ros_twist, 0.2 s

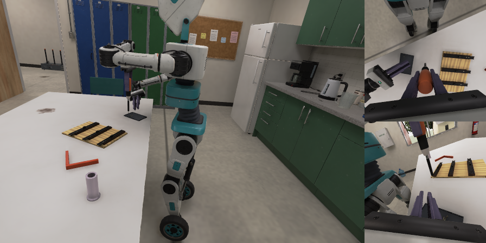R 392 -112 91, -33 85 -41, 89 14 -42, 14. L 402 -6 255, 1 0 -100, -2 100 0, 35. Base. Camera -106 1123 578, 11 -91 -40, -98 -16 11

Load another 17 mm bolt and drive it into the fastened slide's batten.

right_twist: {linear: {x: -0.046, y: -0.029, z: -0.020}, angular: {x: -1.14, y: 0.62, z: -0.03}}
right_gripper: {position: 0.014}
left_twist: {linear: {x: -0.011, y: 0.138, z: -0.030}, angular: {x: 0.00, y: 0.00, z: 0.00}}
left_gripper: {position: 0.025}
cmd_vel: {linear: {x: 0.000, y: 0.000}, angular: {z: 0.00}}
